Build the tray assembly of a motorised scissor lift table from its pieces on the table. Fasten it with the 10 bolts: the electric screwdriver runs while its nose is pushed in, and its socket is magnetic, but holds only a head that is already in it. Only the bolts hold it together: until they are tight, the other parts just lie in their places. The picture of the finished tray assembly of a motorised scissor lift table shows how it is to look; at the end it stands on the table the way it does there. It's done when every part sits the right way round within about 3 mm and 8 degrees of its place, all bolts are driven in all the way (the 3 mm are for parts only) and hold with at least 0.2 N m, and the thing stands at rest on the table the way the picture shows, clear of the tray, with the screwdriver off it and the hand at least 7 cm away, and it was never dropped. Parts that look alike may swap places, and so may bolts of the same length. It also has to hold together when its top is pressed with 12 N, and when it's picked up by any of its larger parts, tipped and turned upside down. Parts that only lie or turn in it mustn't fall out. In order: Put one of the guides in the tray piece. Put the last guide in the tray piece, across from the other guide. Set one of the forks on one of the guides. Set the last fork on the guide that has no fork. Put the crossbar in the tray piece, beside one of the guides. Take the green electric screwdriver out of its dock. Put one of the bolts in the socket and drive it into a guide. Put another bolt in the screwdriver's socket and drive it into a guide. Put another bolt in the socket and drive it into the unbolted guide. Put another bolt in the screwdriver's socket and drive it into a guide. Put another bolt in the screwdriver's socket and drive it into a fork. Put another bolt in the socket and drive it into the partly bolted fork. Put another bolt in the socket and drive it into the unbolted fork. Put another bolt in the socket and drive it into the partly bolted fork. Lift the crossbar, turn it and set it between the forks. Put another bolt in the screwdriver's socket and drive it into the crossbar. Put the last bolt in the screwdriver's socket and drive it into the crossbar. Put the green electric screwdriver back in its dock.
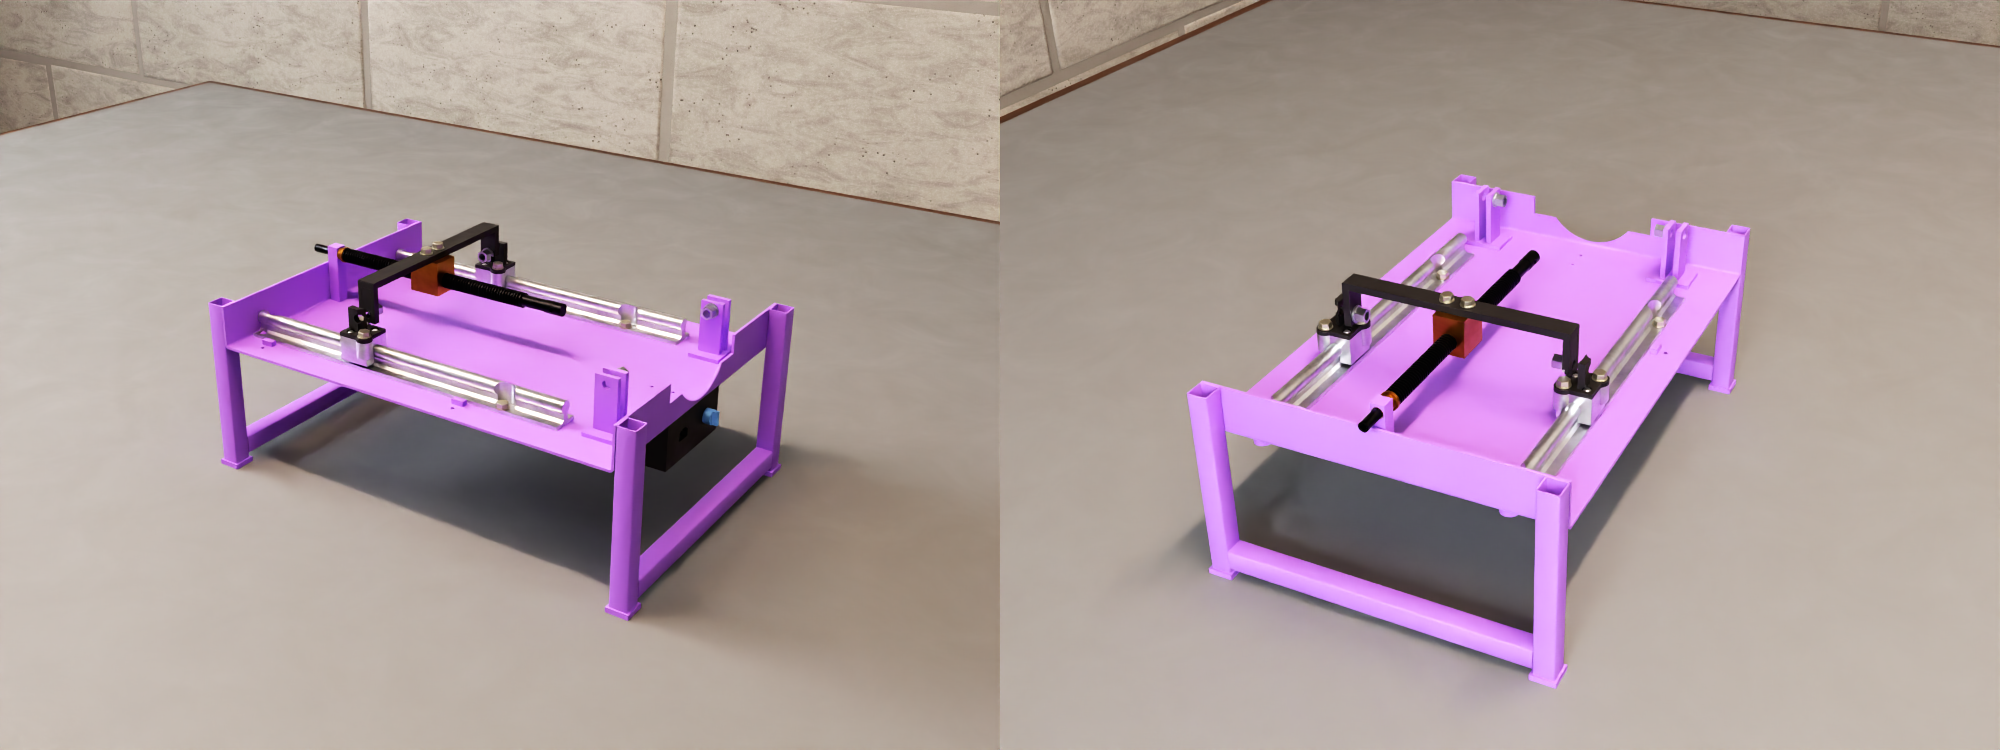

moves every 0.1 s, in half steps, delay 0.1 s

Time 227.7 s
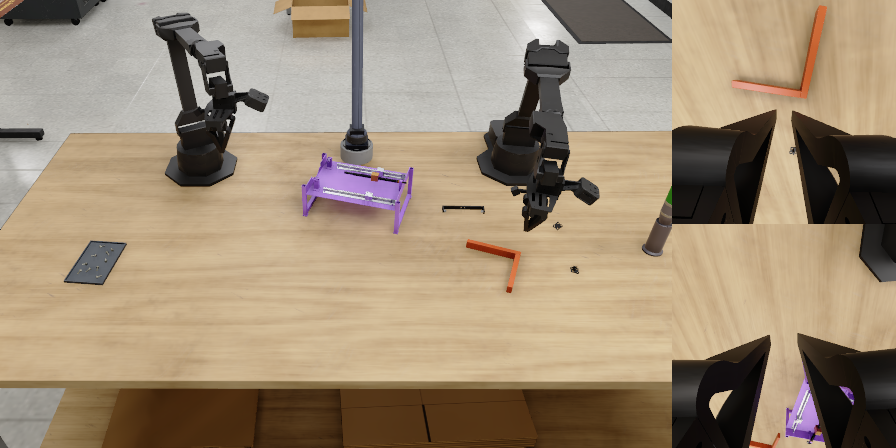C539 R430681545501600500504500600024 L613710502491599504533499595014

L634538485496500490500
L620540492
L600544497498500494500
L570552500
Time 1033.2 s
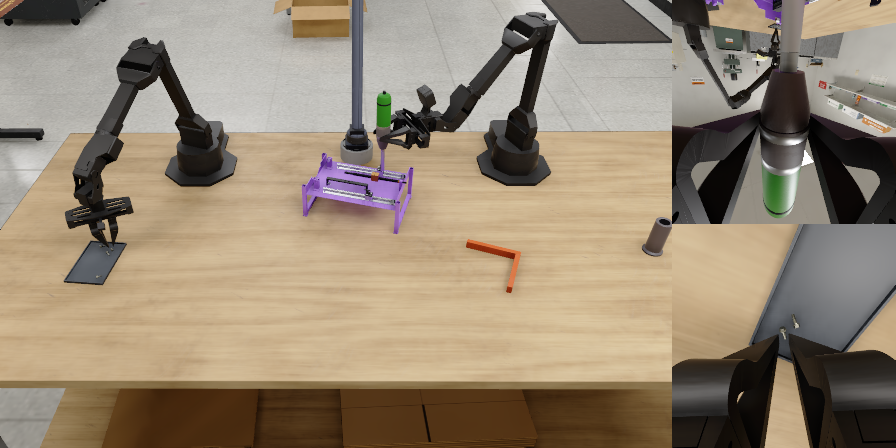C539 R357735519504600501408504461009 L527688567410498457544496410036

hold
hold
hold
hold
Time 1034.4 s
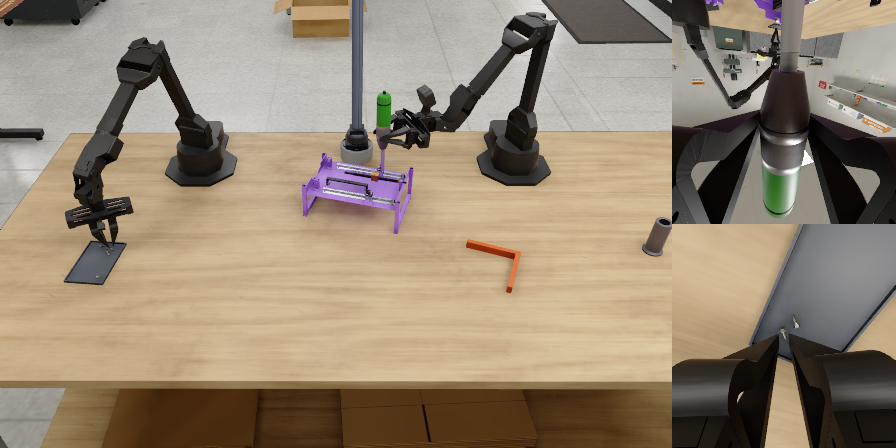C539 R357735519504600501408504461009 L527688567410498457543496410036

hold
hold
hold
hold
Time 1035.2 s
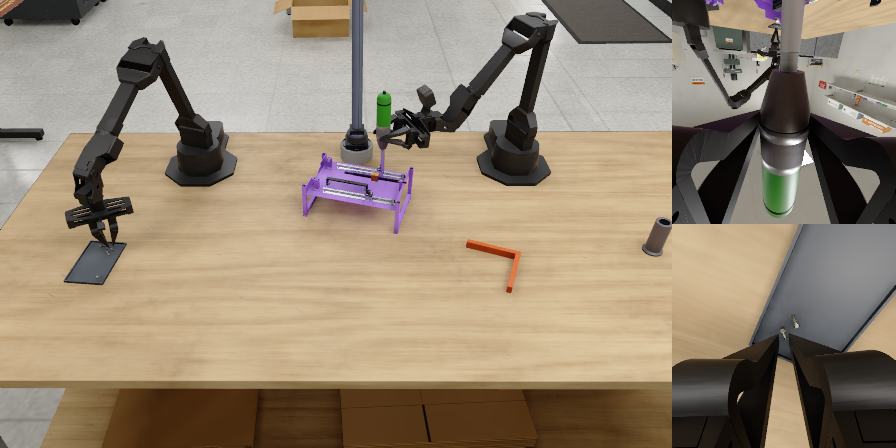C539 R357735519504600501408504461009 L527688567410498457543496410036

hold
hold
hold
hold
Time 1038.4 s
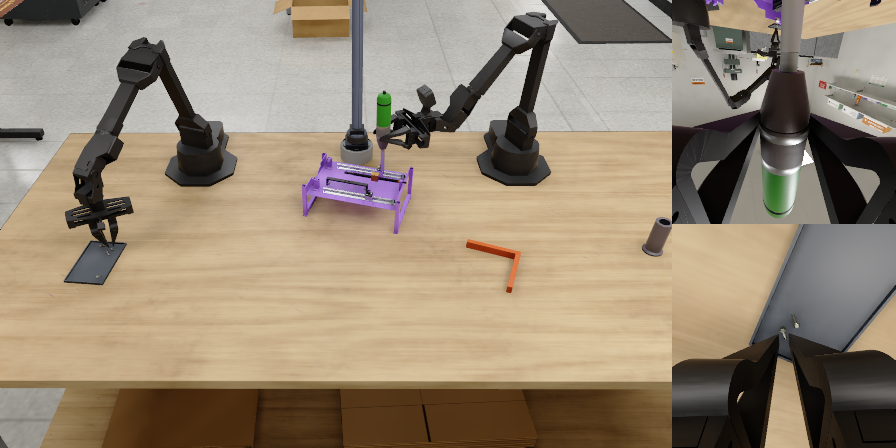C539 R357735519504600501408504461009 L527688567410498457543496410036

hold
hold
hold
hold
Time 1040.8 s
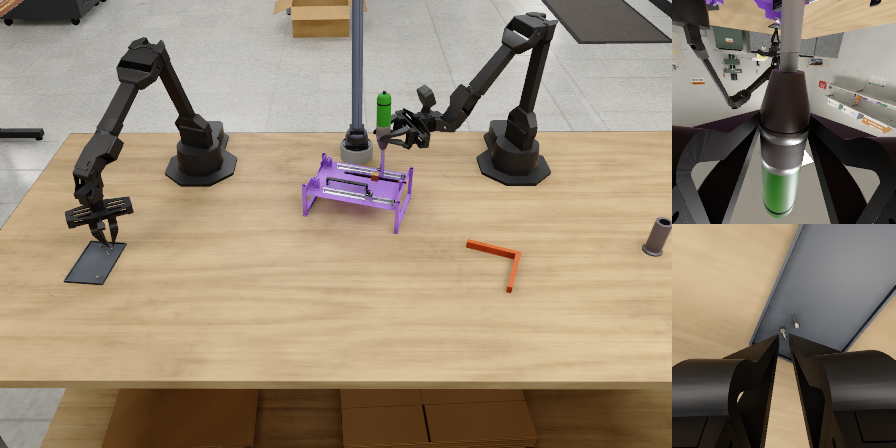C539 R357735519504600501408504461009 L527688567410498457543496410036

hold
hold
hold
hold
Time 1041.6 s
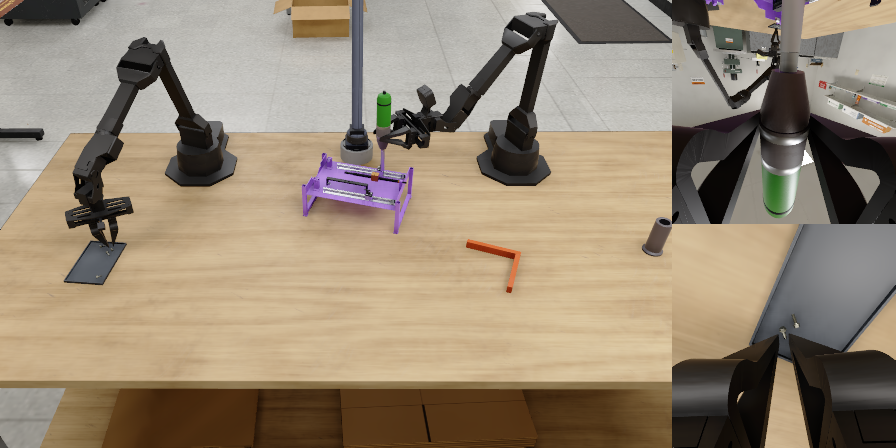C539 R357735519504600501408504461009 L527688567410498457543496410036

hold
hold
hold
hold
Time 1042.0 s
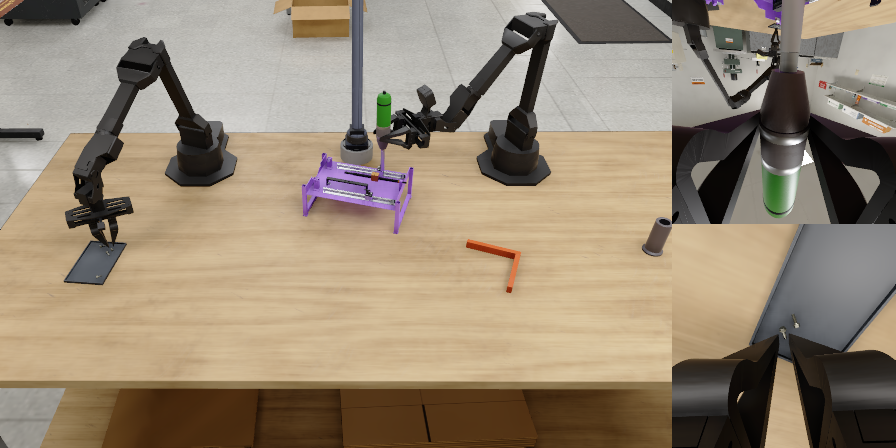C539 R357735519504600501408504461009 L527688567410498457543496410036

hold
hold
hold
R498486494 L502502500500500498500
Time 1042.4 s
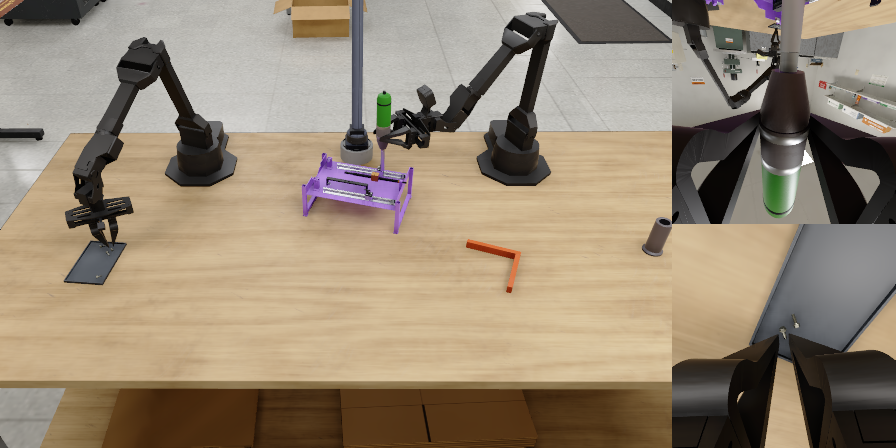C539 R357735519504600501408504461009 L527688567410498457543496410036

R498492496498496502500 L506452502494500512500
R498498498498492500500 L510408504491500522500
R496500500498490500500 L510406504489500522500
R496500500498488500500 L508418504
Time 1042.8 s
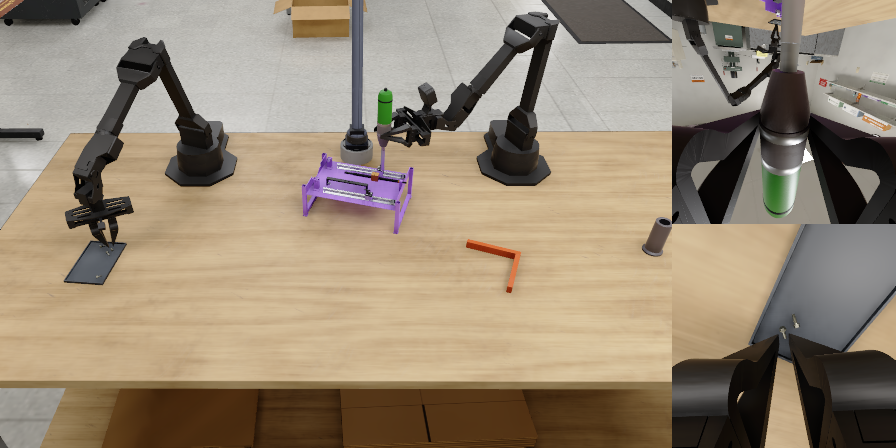C539 R357735519504600501409504458009 L528684567410494457544497410036

R496500500498490500500 L504448500492500512500
R496500500498490500500 L500464500
R498500498498490500500
R498500498498490500500 L500466498
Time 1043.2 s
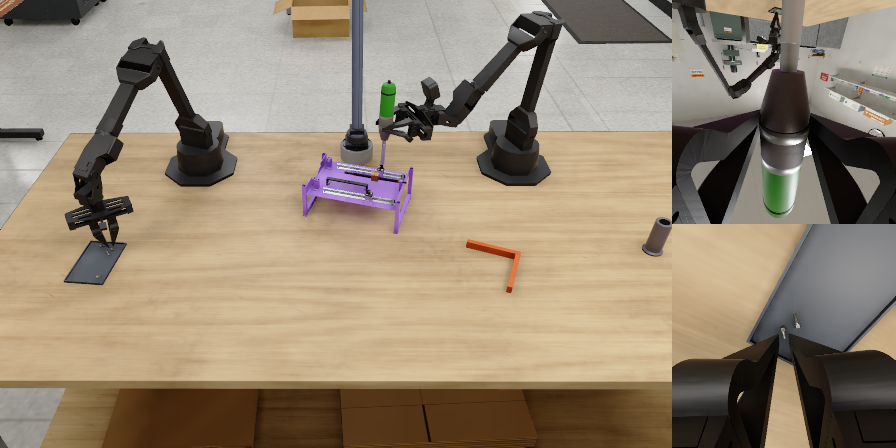C539 R356735519504600501412504452009 L528682568410492457543496410036

R498502498498490500500
R496506498498492500500
R498512498
R498514498
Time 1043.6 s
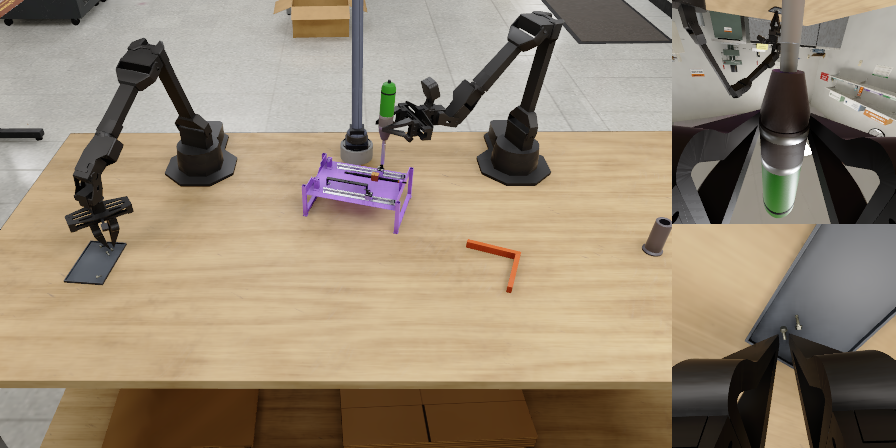C539 R356737519504600501415504448009 L528682568410492457543496410036

hold
hold
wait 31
R498496496
R498492496498500502491
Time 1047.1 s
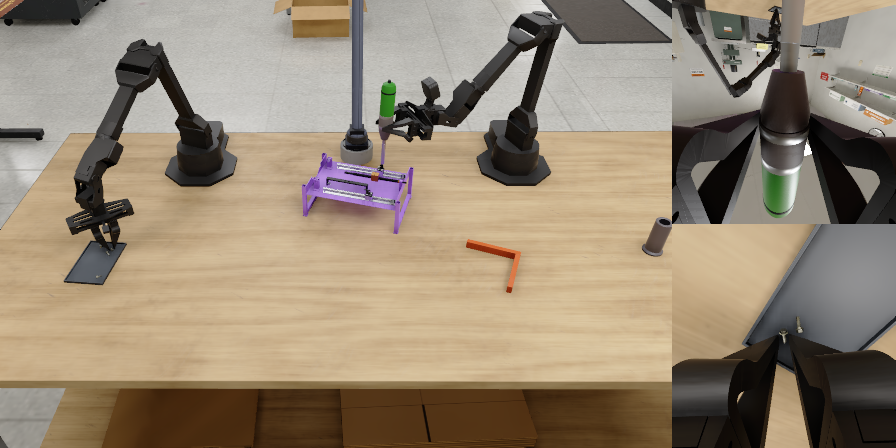C539 R356738519504600501415504448009 L528682568410492457543496410036

R498490496
hold
hold
hold
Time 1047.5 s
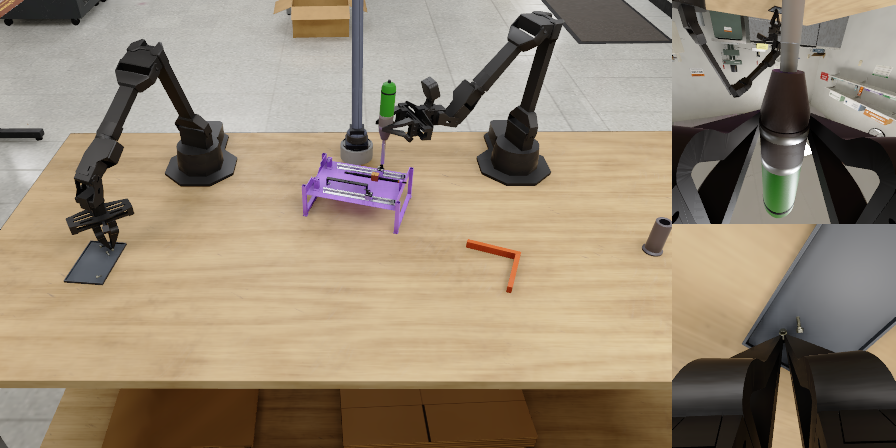C539 R356738519503600501415504448002 L528682568410492457543496410036

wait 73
R498486494 L500466500
R496466490494500502500 L498448502496500510500
R498440486492498502500 L490430504496502510500
R501414484492490504500 L468420511496506508500
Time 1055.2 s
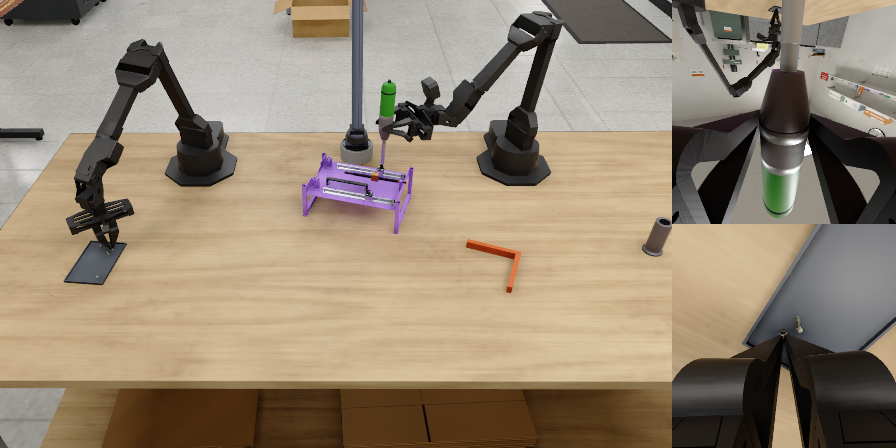C539 R356738520504600502415504448002 L528682568410493457543496410036

R509394484492480508500 L443418520498510506500
R527398483494460512500 L421418531498516504500
R545410484499440516500 L407412541498518506500
R562422486501422520500 L409416541498518504500
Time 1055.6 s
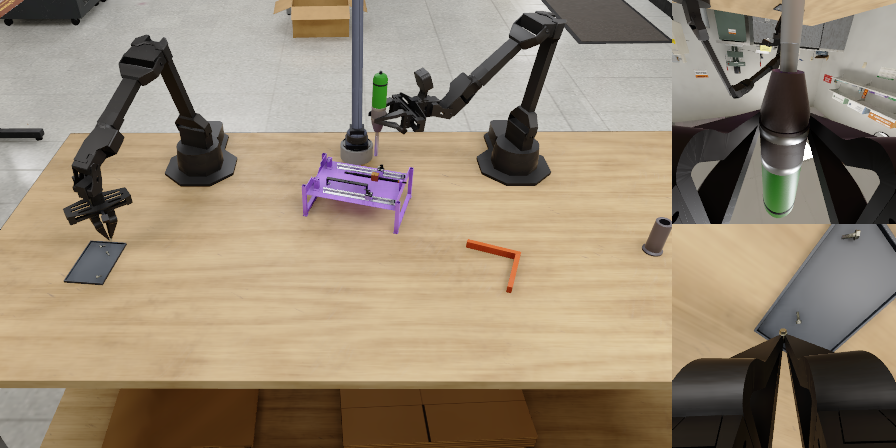C539 R359727519501600503422502437002 L519674571408494462538497408036

R570430490505412522500 L417422541498516504500
R572430492505408524500 L437430534498514506500
R570432496507406526500 L453440526498510506500
R568430498507408528500 L472450515
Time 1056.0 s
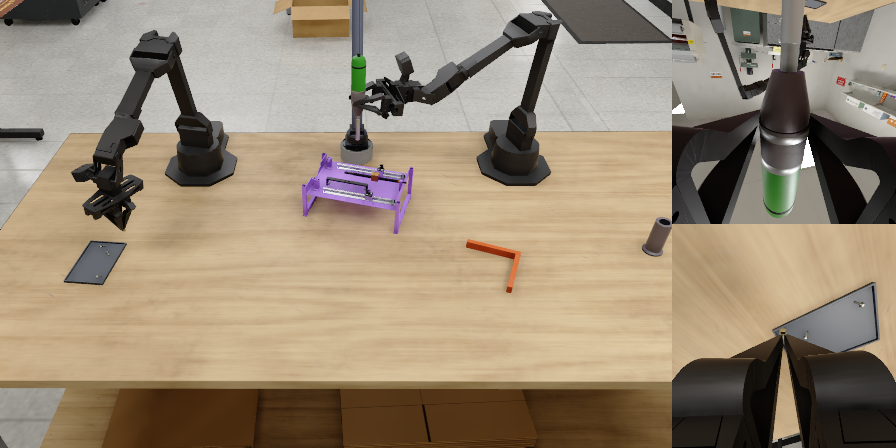C539 R370719518489599505461501408002 L507667577405496470530497405036

R566432500509408528500
R568434500509408528500 L496458502496500510500
R568436500509406528500 L500456500
R568440500509408528500 L502456502
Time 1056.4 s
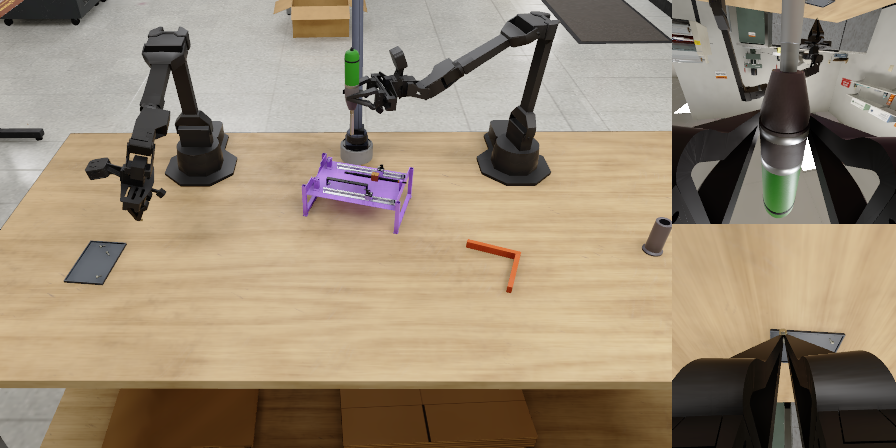C539 R381712518473596502514506401002 L505665578404497471529497404036

R566442500509408530500
R566444498509410530500
R568446498509410532500
R572450498509410532500
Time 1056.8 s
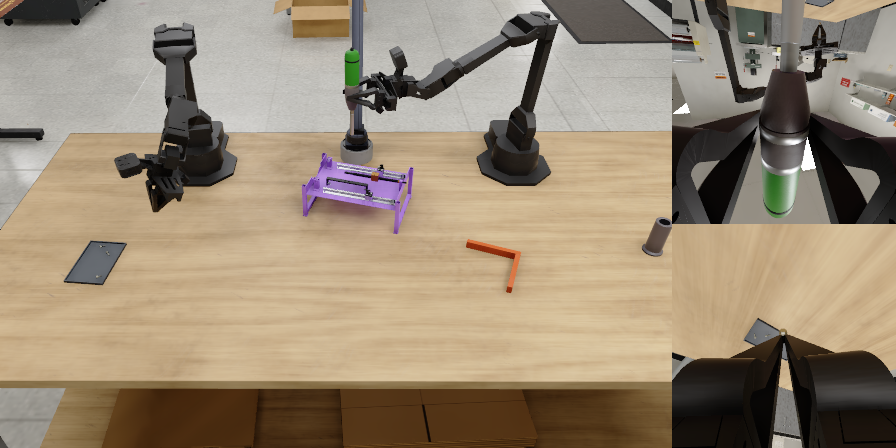C539 R392706517460591492560520422002 L505665578404497471529497404036

R574456499507410532500
R576458501507410534500
R580460501507410534500
R582460503507410536500 L502456502
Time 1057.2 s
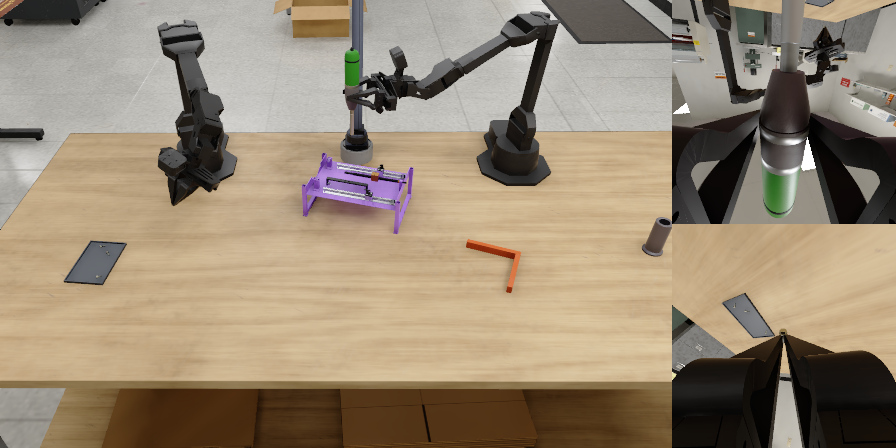C539 R404702518452584476585538463002 L505665578404497471529497404036

R584460505507410536500
R586460509505412538500
R586458511503412538500
R591456515501412540500
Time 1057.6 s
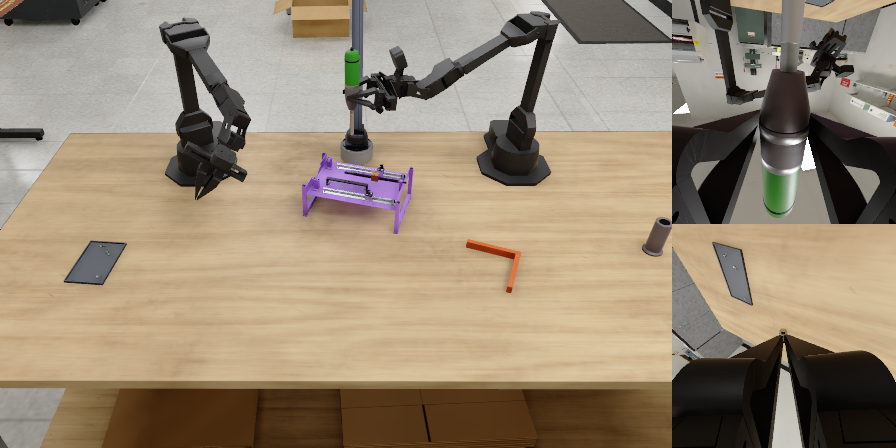C539 R418698519452577458581557511002 L505665578404496471529497404036

R591454519501412542500
R593454523500414544500
R593456529498414546500
R593456533496416546500
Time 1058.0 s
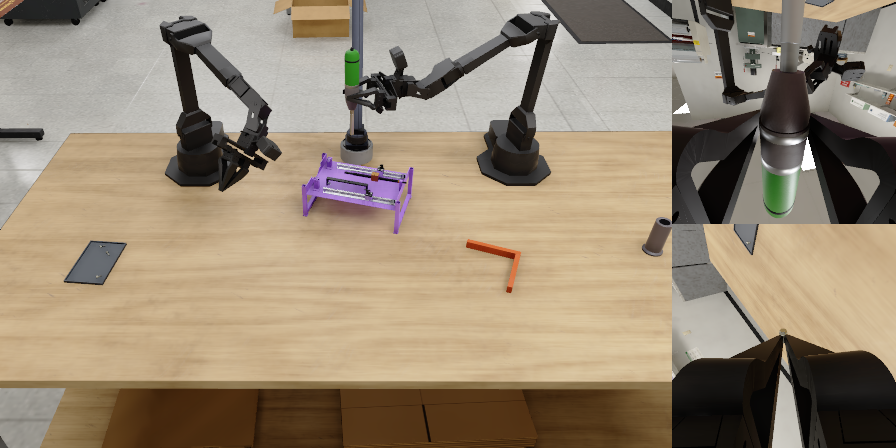C539 R431695521458569441555571544002 L505665578404496471529497404036

R593458539494416548500
R594458543492418548500
R596460551490420550500
R596462557486420551500
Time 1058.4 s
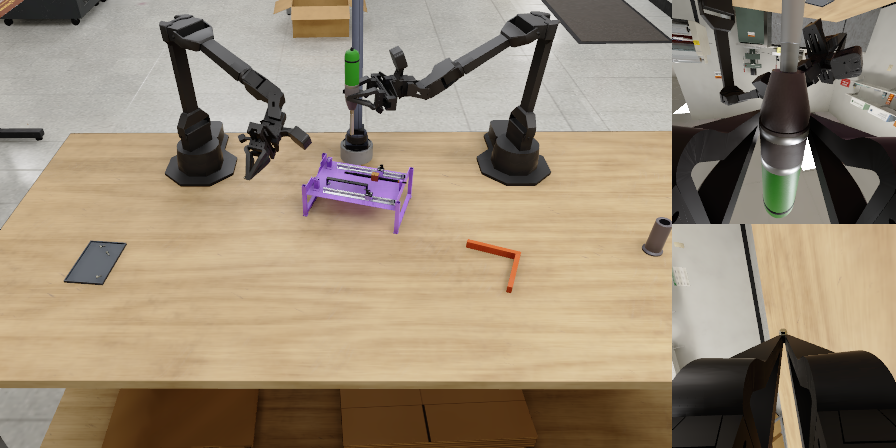C539 R446691527472559424507580560002 L505665578404496471529497404036

R596464563484420553500
R594468569480422553500
R593474575476422553500
R593488581474424553500
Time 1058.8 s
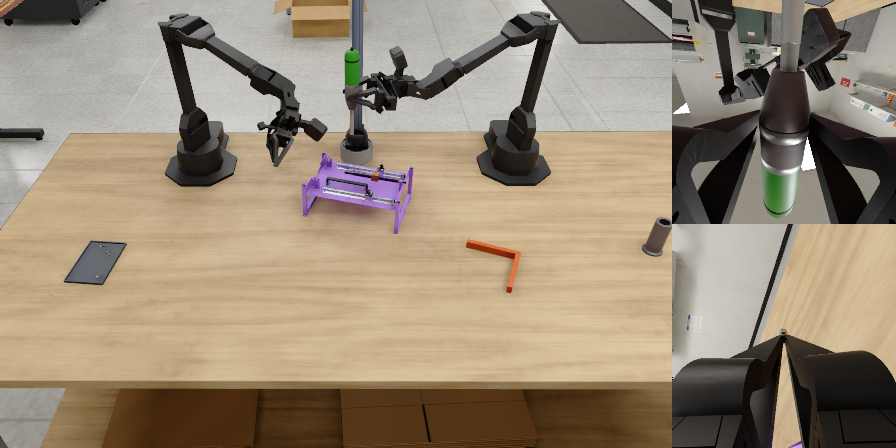C539 R463688539494547412451575543002 L505665578404496471529497404036

R595498589472424555500
R591504595468424553500
R590510603464424553500
R584514613462422551500
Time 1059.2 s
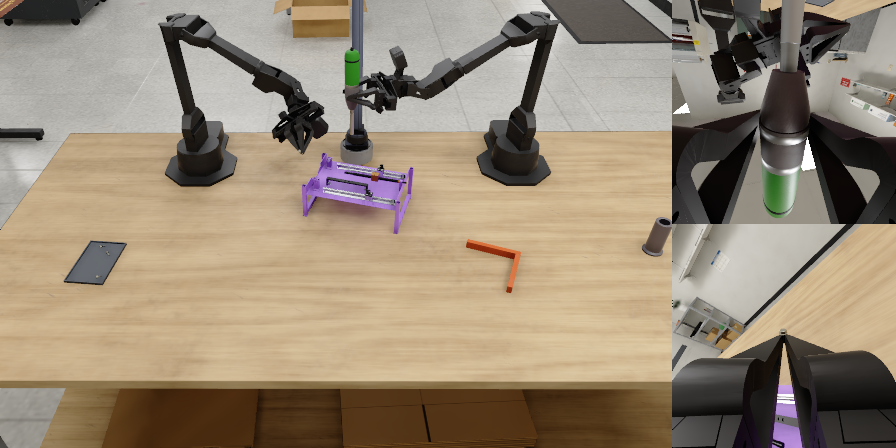C539 R478688553520536409419558505002 L505665578404496471529497404036

R578516621460424549500
R570520626460426547500
R564522626459428543500
R560522612461434537500
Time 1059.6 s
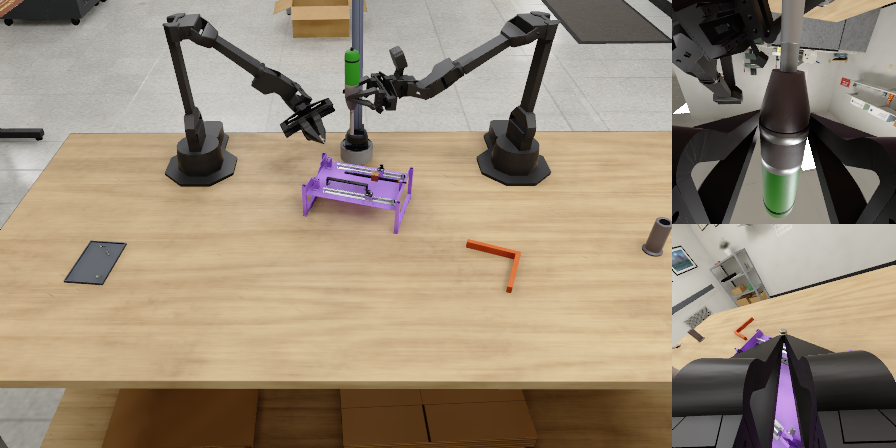C539 R489691569545527415413533465002 L505665578404496471529497404036

R557518588467444529500
R562510544477460519500
R564502504484476509500
R559494476
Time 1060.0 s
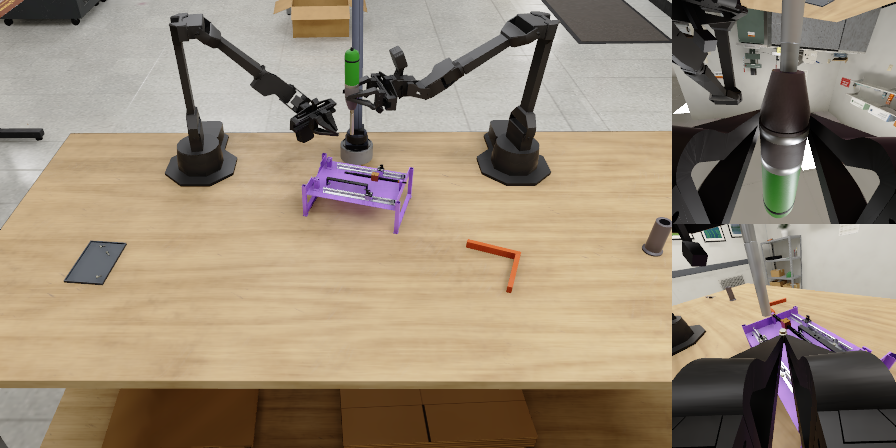C539 R499696585567523429427506432002 L505665578404496471529497404036

R549488466
R533488475
hold
R512484498
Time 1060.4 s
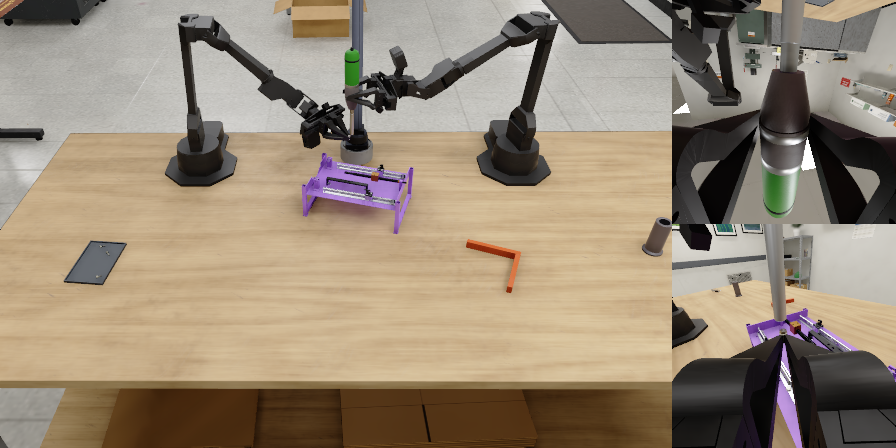C539 R505696580568522431428504431002 L505665578404496471529497404036

R506482502
hold
hold
R504482502500500494500
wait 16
L502458502
hold
hold
hold
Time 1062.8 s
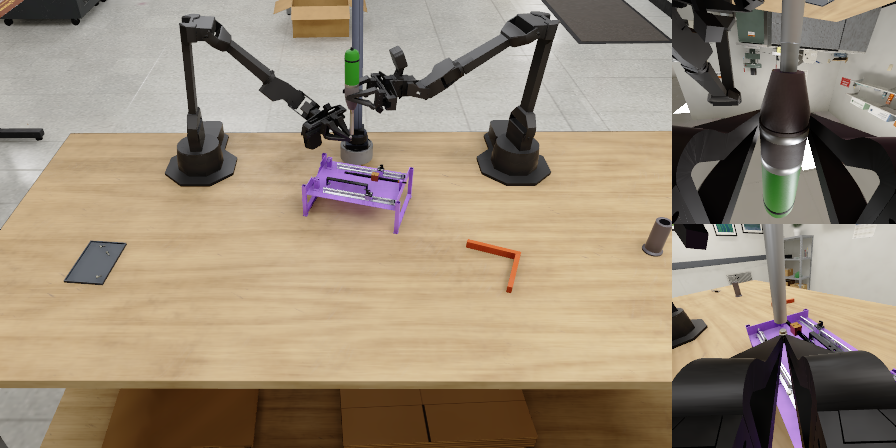C539 R505696580569522431428504430002 L505665578404496471529497404036

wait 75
L500464502
L496474502
L494482502498502508500
hold
L496478502
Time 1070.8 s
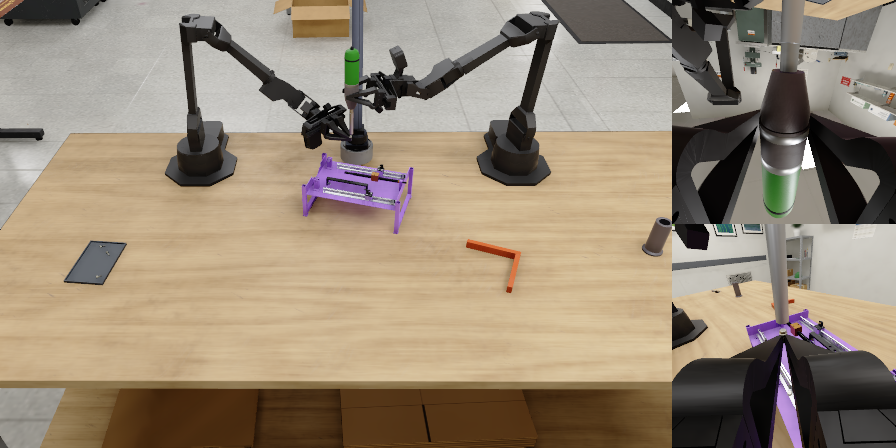C539 R506696580569522431428504430002 L505665578404496471529497404036

L502466502496500508500
L504462500
L504460500
hold
hold
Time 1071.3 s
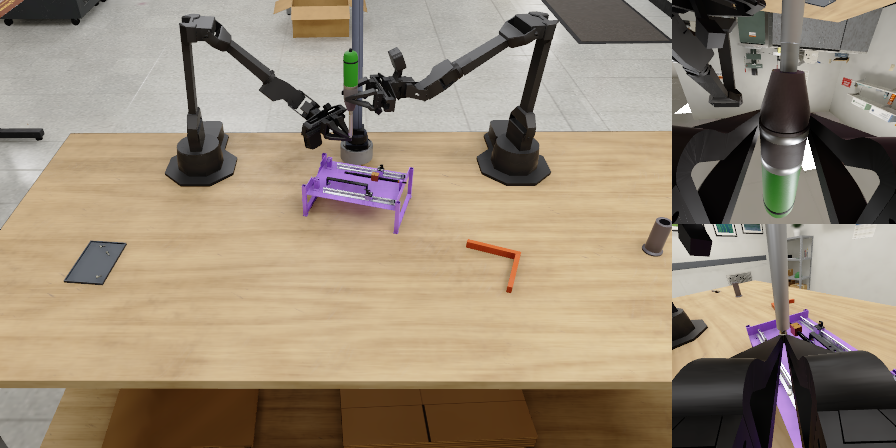C539 R506696580569522431428504430002 L504666578404497472528497404036

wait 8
L500466502
L498476502496500506500
R506472500498500492500 L496492502496502502500
R508460500496500488500 L494512504498502496500
R508454500 L494516504498502494500
R508452500 L496516502
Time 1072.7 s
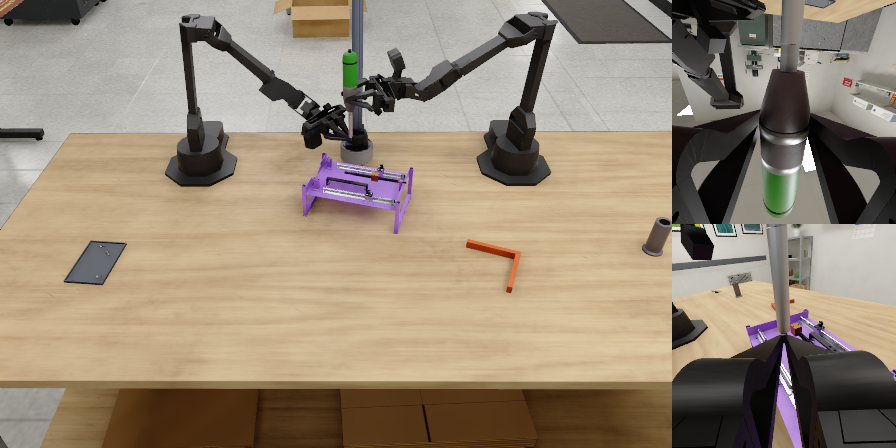C539 R505696580568522431428505431002 L504667578404497472528495404036

L496514502
R510454500496498486500 L498510500
R508460500496498488500 L500496500500500500500
R506470502498498492500 L500482498500500504500
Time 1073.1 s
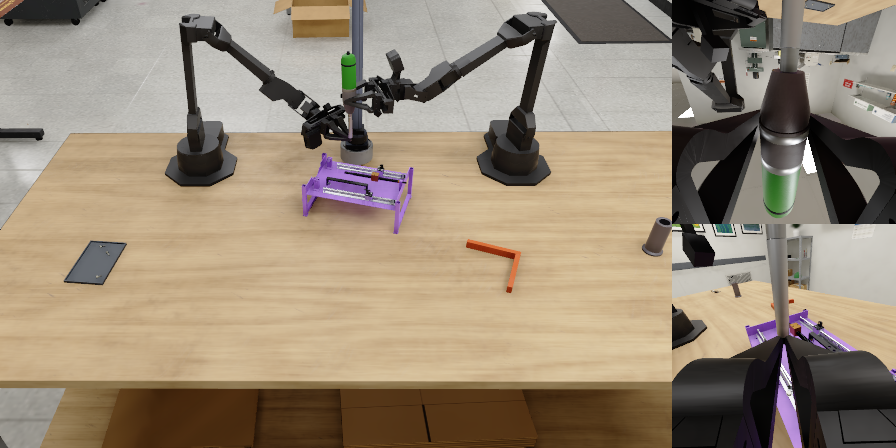C539 R505696580568522430428505431002 L504668578404498472528494404036

R504474502 L500478498500500506500
R504476502 L500476500
hold
hold
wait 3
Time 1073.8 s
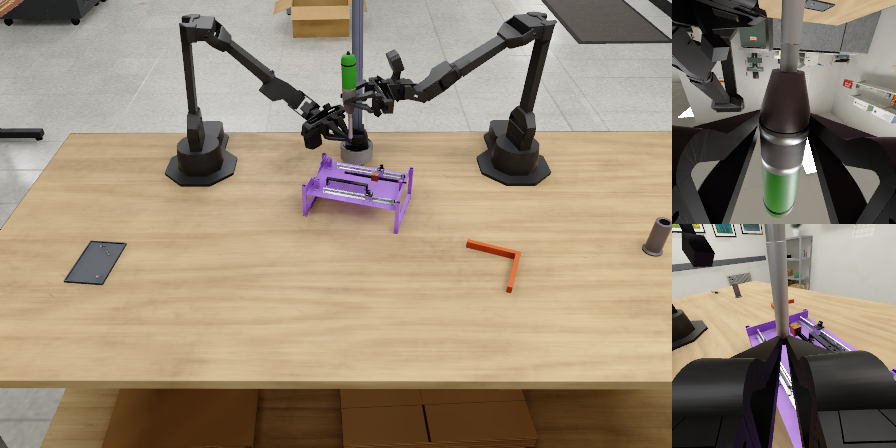C539 R505696580569522431428505431002 L504668578404498472528495404036

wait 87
R504474502498500494500 L502476500
R504478500 L502466500498500508500
R504482500500500494514 L504460500496500510500
R502482500500500494513 L504458500
hold
hold
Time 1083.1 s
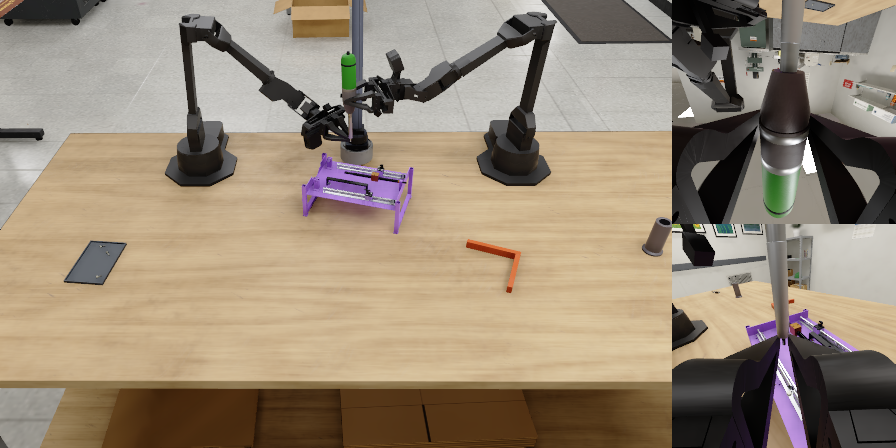C539 R505696580569522431428505431014 L504668578404498472528495404036

R498480502
R488476512 L504462500
R473470523500502494500
R453460526504510492500
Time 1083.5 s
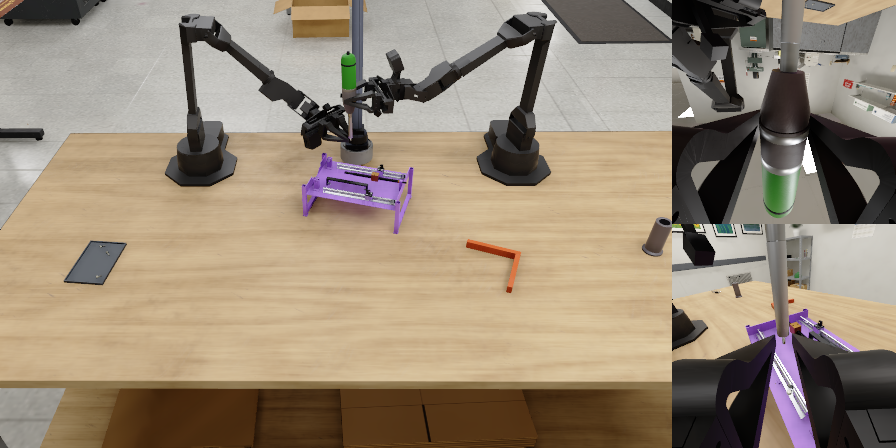C539 R504696581568522430428505431015 L504668578404498472528495404036

R440450512508520488500 L504464496
R435438474513538482500 L505474480498496508500
R432428436519554477500 L511484460498490508500
R425424407525570475500 L518492433500484508500
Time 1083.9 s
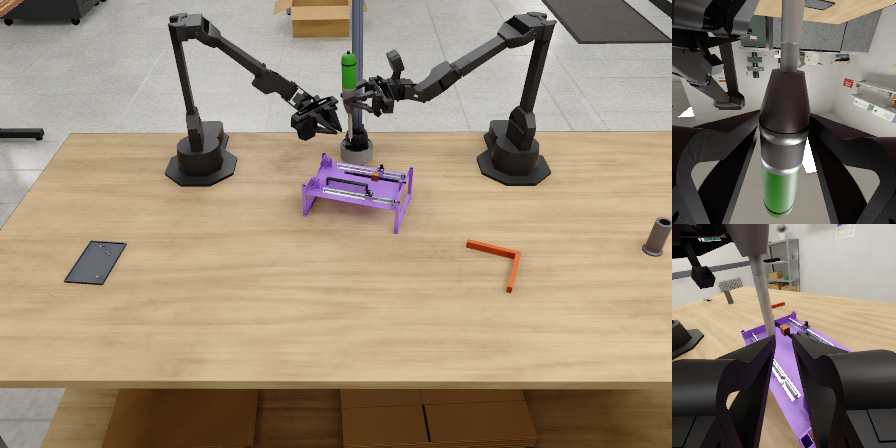C539 R495691580558523422418512444015 L504668577404497471529495404036

R416424397533578473500 L525498411500478508500
R405436401541584473500 L534500391498474508500
R401452417547584472500 L544502378498472508500
R406478437553584476500 L552504374498470510500
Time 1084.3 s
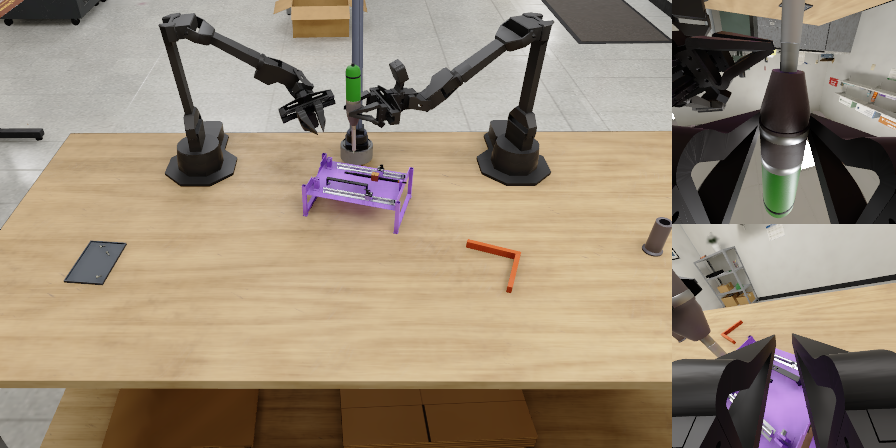C539 R481683564522536409405528488015 L508671562409497460540495409036

R417502459555580476500 L554504378498470510500
R427518476559578474500 L550504394496474508500
R440528490559578472500 L543504414496478508500
R452534502559578470500 L534508437496484506500
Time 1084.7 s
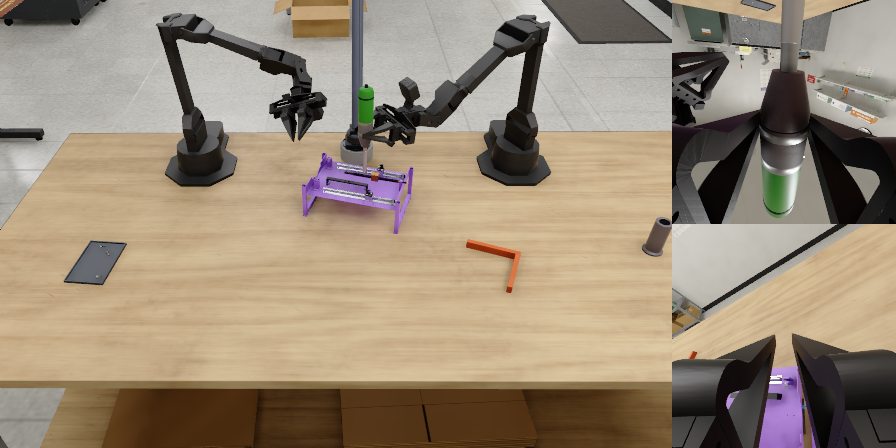C539 R468686558490563423415535539015 L516676544416496446554496416036

R466536511557578470500 L525512459496490506500
R481538519557578470500 L513514480
R493538522555580470500 L506512492
R505534524555580472500
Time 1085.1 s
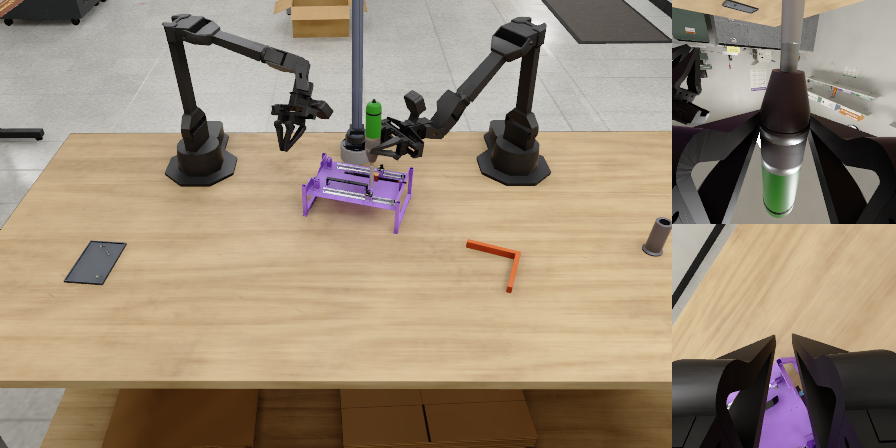C539 R462694561474585455447526581015 L519681538418496442558496418036

R515530526553582472500 L500486500
R523522525555580474500 L500470500494500508500
R533514525555580474500 L500462500494500510500
R543504519557578474500 L500460500
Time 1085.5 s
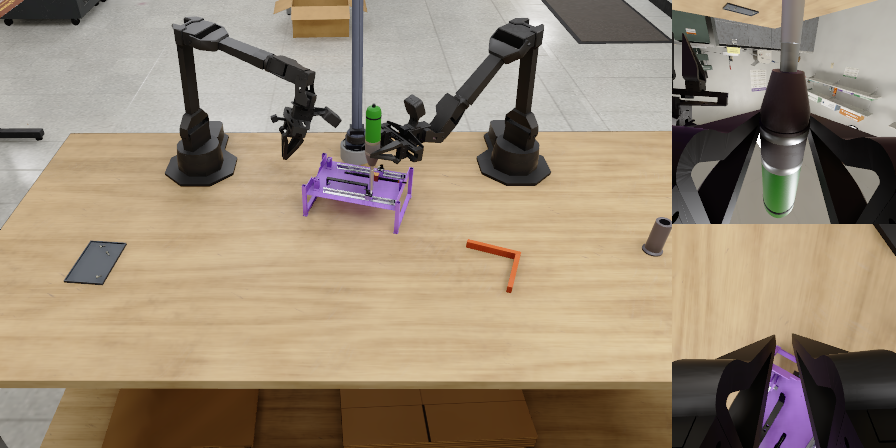C539 R464700565474596495491503600015 L519682538418495443558496418036

R550496510559576474500
R562490500561574472500 L500462500494500508500
R570486488563570470500
R579484469565568466500
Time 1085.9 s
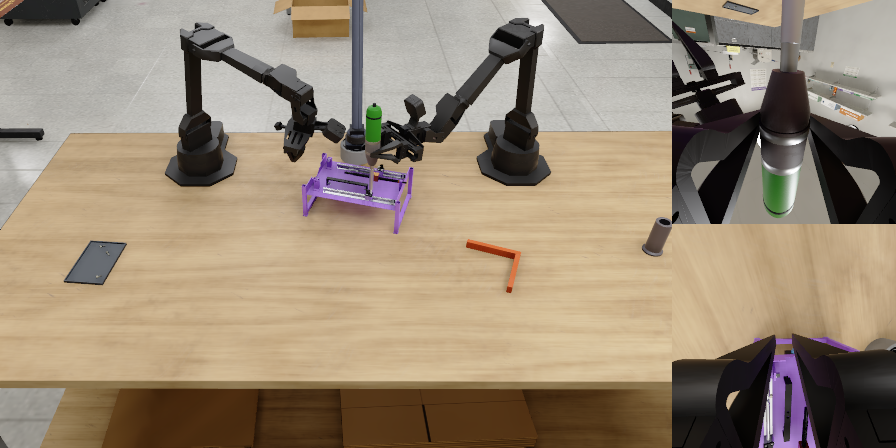C539 R473701566493593535531469590015 L519682538418495443558496418036

R584484451567564462500
R586486427565562456500
R583492405560560452500
R576496387554558448500
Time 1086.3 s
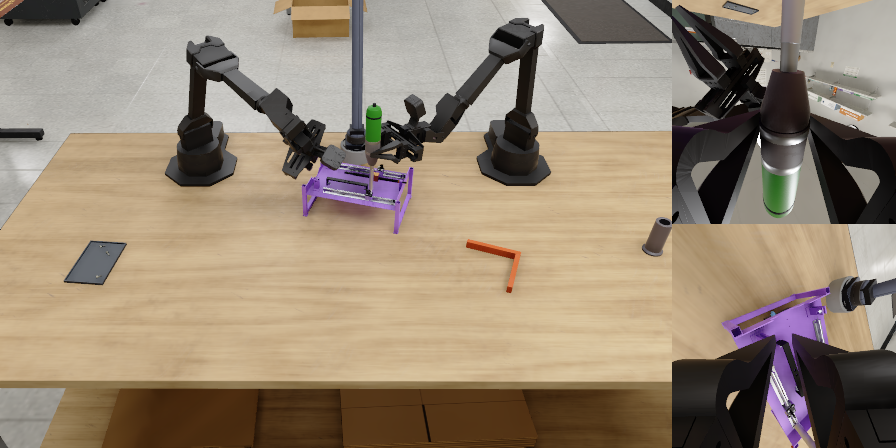C539 R484701559523576560547437562015 L519682538418495443558496418036

R566500378548556448500
R552500380538550453500
R536496393531544459500
R525492415521534467500
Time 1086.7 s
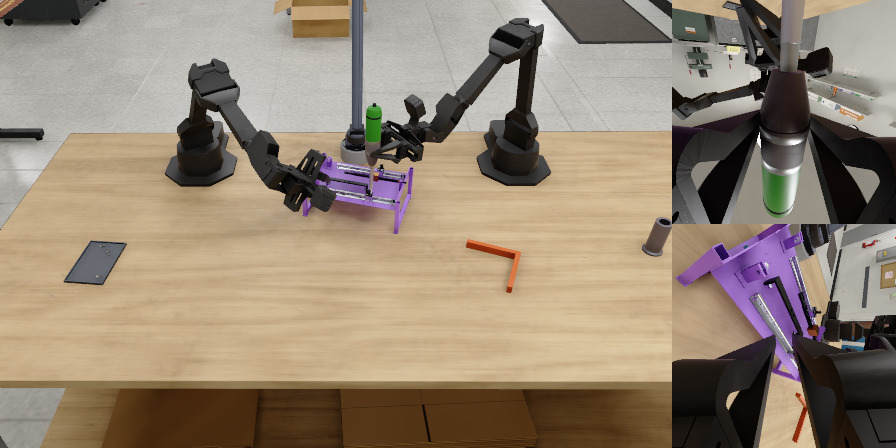C539 R493703541558548566542413527015 L519682538418495443558496418036

R516488437513524476500
R511486462
hold
R506478494
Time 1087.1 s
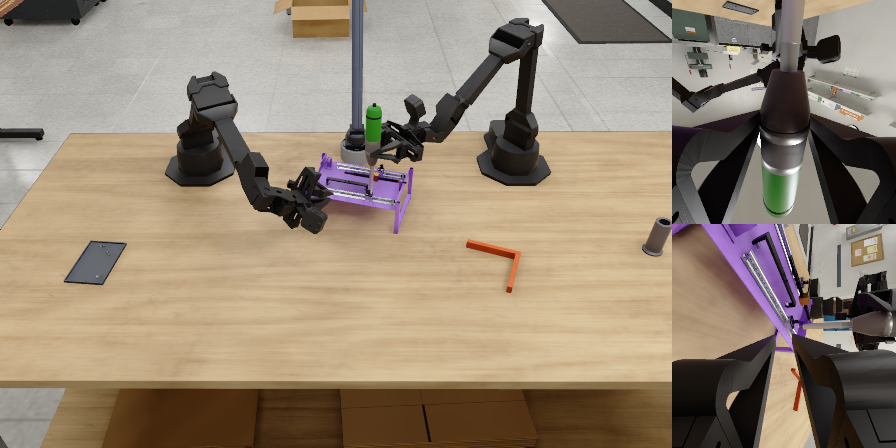C539 R495704531571536561535407513015 L519682538418495443558496418036

R506474498
R504474498
hold
R504474498494500494500
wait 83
